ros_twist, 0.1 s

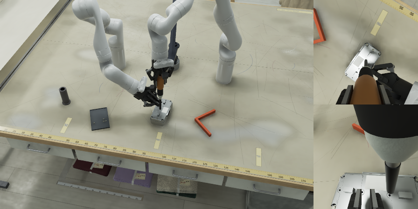R 409 -3 86, -15 72 -68, 98 0 -21, 12. L 441 19 269, 1 1 -100, 47 -88 0, 36. Camera 1592 259 1328, -68 -15 -72, -21 98 -1

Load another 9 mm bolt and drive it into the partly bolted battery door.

right_twist: {linear: {x: -0.003, y: 0.007, z: -0.052}, angular: {x: 0.00, y: 0.00, z: 0.00}}
right_gripper: {position: 0.012}
left_twist: {linear: {x: -0.003, y: 0.003, z: -0.037}, angular: {x: 0.00, y: 0.00, z: 0.00}}
left_gripper: {position: 0.000}
